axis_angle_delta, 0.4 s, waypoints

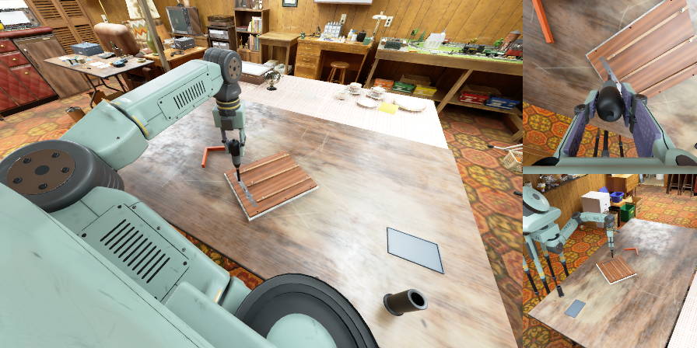R 594 337 964, 0 0 -100, 42 -91 0, 36. Base. Head 28 47. Camera 226 38 1337, 60 32 -73, 47 -88 0

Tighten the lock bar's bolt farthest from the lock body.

position: 0.7 0.3 -0.2; gripper: 0.0
base: 0.0 0.0 0.0
head: 0.1 0.0
